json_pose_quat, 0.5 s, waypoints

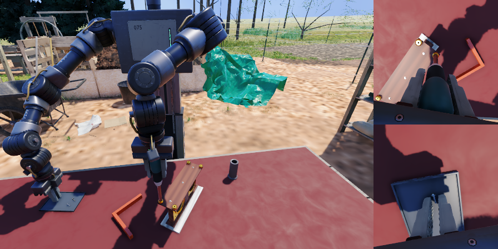R 520 -408 17, 0 -1 -100, -100 -5 0, 10. L 617 77 264, 0 0 -100, 2 -100 0, 34. Base. Camera 1036 199 665, -88 -5 -48, -5 100 -2
{"right": {"position": [0.520, -0.408, 0.017], "rotation": [0.004, 0.726, -0.687, 0.001], "gripper": 0.010}, "left": {"position": [0.617, 0.077, 0.264], "rotation": [0.001, -1.000, -0.011, 0.000], "gripper": 0.034}, "base": [0.000, 0.000, 0.000]}

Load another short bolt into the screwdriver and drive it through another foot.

{"right": {"position": [0.521, -0.408, 0.014]}, "left": {"position": [0.617, 0.077, 0.258], "rotation": [-0.001, -1.000, -0.011, 0.001], "gripper": 0.025}}
